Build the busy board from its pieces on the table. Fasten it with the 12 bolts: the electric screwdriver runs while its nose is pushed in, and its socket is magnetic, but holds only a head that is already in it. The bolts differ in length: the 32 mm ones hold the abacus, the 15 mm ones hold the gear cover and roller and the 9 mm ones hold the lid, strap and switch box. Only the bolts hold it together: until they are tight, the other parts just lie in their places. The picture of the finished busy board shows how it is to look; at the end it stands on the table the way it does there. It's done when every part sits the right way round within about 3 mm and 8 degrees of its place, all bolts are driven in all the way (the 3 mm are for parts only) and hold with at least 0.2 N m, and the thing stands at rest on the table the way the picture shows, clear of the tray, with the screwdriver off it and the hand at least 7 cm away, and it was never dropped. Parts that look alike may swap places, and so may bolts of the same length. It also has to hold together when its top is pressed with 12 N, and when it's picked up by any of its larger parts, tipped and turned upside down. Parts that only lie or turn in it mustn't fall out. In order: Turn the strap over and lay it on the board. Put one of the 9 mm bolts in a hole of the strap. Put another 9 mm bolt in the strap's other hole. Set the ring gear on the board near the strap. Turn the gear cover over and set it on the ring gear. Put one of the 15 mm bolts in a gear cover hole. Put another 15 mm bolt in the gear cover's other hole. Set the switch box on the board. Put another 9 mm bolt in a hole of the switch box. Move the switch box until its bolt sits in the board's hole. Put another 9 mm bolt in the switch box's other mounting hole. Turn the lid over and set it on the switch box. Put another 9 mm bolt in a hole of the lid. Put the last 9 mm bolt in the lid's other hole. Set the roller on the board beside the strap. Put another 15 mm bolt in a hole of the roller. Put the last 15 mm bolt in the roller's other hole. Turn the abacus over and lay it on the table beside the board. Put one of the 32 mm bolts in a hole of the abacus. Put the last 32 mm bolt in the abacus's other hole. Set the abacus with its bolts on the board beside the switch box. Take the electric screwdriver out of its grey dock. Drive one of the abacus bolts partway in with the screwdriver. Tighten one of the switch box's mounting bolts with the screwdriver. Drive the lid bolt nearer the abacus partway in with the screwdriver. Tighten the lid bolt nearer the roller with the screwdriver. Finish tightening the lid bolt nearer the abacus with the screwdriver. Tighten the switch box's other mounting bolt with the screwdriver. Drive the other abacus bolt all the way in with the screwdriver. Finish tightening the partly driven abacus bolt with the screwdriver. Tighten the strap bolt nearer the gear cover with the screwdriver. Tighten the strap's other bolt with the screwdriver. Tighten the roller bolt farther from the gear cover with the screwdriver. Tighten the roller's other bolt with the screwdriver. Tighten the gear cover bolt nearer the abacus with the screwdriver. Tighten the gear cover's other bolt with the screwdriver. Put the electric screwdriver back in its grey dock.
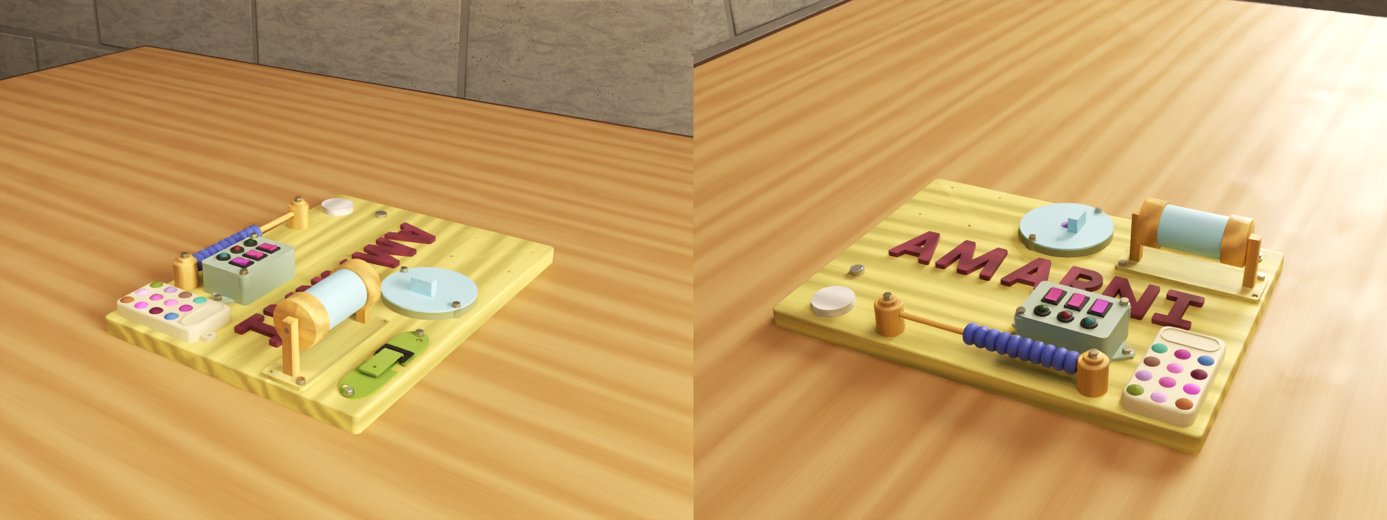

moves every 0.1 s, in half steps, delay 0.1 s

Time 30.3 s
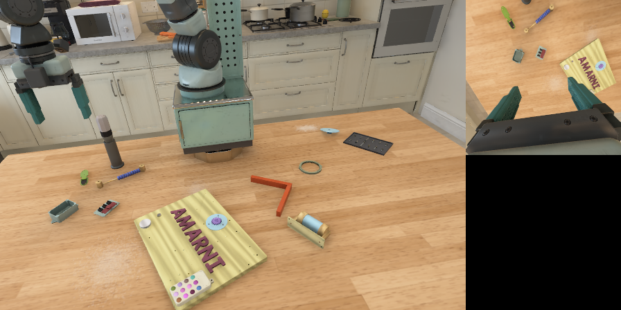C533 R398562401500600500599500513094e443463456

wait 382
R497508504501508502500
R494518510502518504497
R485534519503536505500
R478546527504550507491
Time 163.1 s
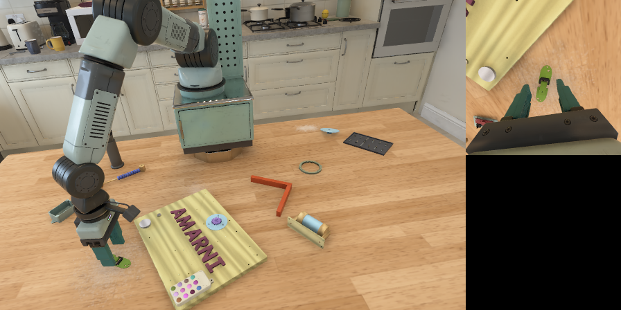C533 R419635364500600500486500401050e450512403

R497500499500538500500
R499500498500522500500
R500500500501510502500
hold
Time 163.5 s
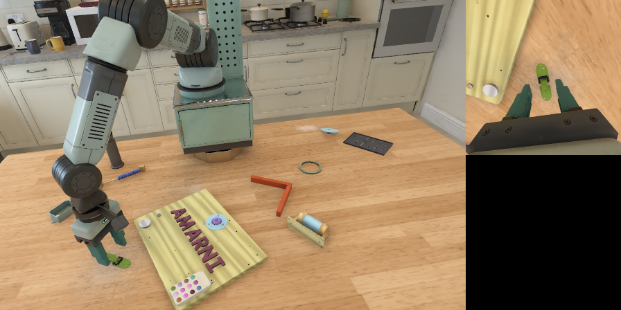C533 R418635363501600500462500408049e452513402

hold
hold
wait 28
R500500500500500500491
R500506500
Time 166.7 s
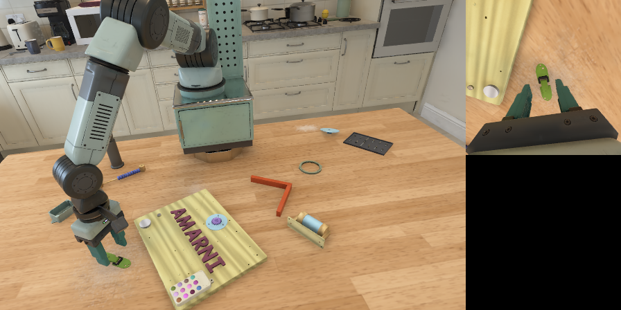C533 R418635363500600501461500408049e452513402

R497516499500498500488
R497524499
R500526500500498500500
R501524502
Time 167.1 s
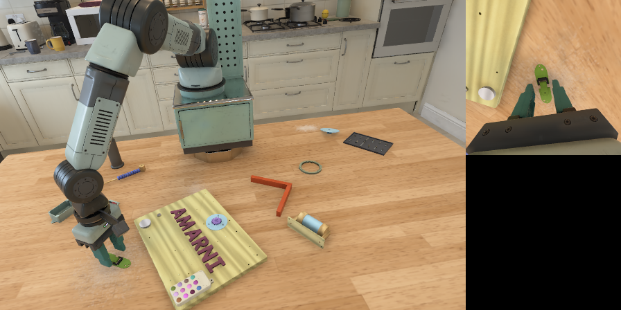C533 R418639363500600501463501407037e451516401

R500518500
R500512500
hold
hold
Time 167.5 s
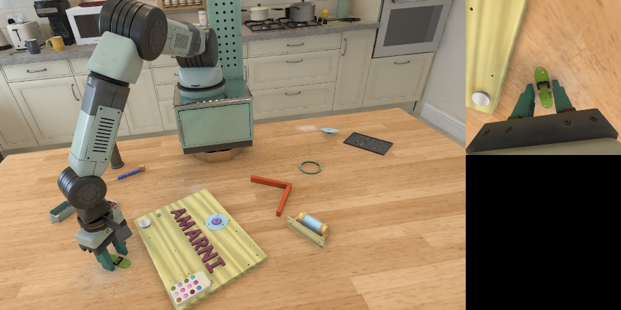C533 R418641363500600501463500407037e450518401

R497500499500500500478
hold
hold
hold
hold
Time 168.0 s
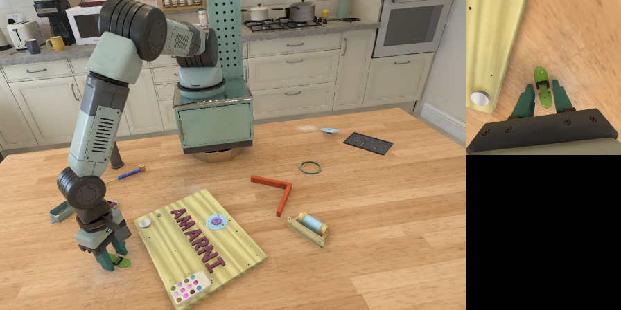C533 R418641363500600501463500407037e450518401

hold
hold
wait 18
R501492502
R501476502
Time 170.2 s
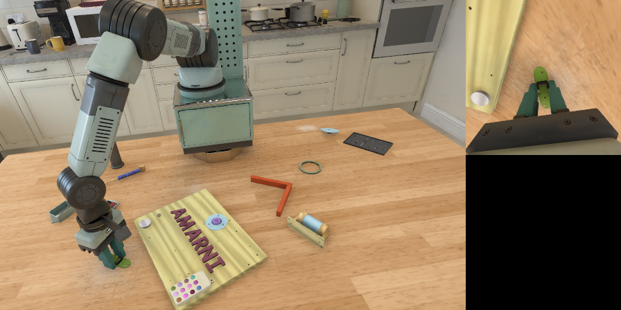C533 R418641363500600501463501407025e450517401

R512460501500488500500
R531448504500470500500
R556450504500450500500
R576468508500434500500
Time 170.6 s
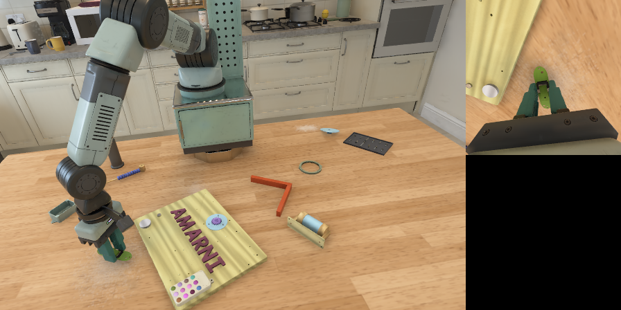C533 R422633364500600500476500403025e454508404

R590484507502422499500
R594492507502418499500
R593492505500418500500
R595490509500420500500
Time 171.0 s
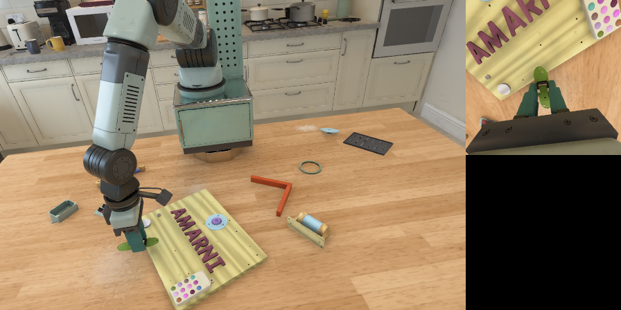C533 R440629365500600501530501405025e461502406

R595488509502418499500
R590490507502418499500
R587492506501418497500
R586496509500418500500
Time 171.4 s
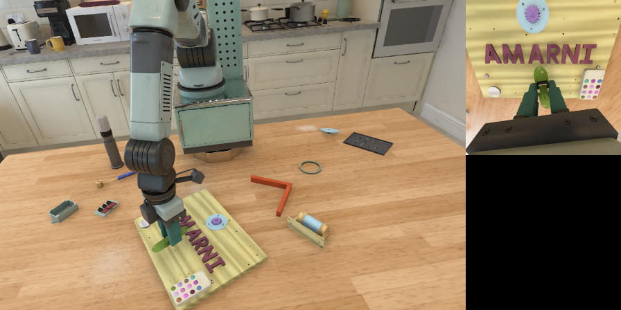C533 R459627367500600501579501438025e468498408

R585500507500420500500
R590502507500418500500
R587504506500420500500
R586506505500420500500
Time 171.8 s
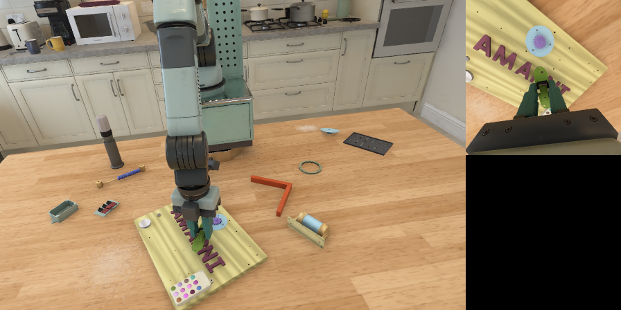C533 R477627369499600500600501492025e475497409

R581508505502424499500
R573508507502434499500
R557506506499448498500
R539506506499464498500
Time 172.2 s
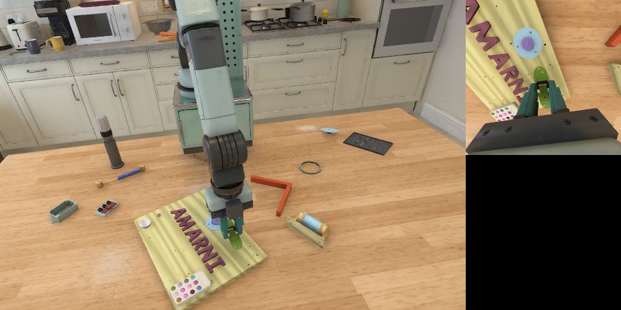C533 R493628370499600501591500542025e481499408

R523504506500480500500
R511502503500492500500
hold
hold
